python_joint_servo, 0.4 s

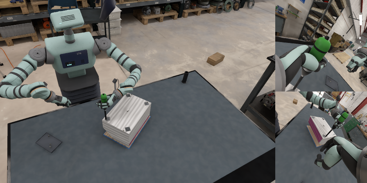R joints 68 59 -38 101 134 -99 20, 468 -151 296, -23 -1 -97, 36 93 -9, 4, tips 15 27 90, 15 52 91, 6 36 62. L joints 57 45 -35 90 124 -48 51, 552 32 325, -33 -91 -25, -94 33 5, 0, tips 12 -34 103, 17 -39 104, 4 -37 101. Torso joints 248. Base. Camera 1314 -112 1151, -64 34 -69, 42 90 5
right.servo_j([1.194, 1.035, -0.667, 1.758, 2.336, -1.724, 0.347])
right.gripper.move(0.004)
right.move_thumb(0.015, 0.027, 0.090)
right.move_index(0.015, 0.052, 0.091)
right.move_middle(0.006, 0.036, 0.062)
left.servo_j([0.994, 0.786, -0.614, 1.579, 2.162, -0.843, 0.884])
left.gripper.move(0.000)
left.move_thumb(0.012, -0.034, 0.103)
left.move_index(0.017, -0.039, 0.104)
left.move_middle(0.004, -0.037, 0.101)
torso.move(0.248)
base.move(0.000, 0.000, 0.000)

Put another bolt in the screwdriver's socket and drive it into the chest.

right.move_thumb(0.015, 0.028, 0.090)
right.move_middle(0.005, 0.037, 0.062)
left.servo_j([0.991, 0.781, -0.616, 1.574, 2.160, -0.845, 0.876])
left.move_thumb(0.019, -0.053, 0.094)
left.move_index(0.015, -0.020, 0.092)
left.move_middle(0.004, -0.036, 0.101)
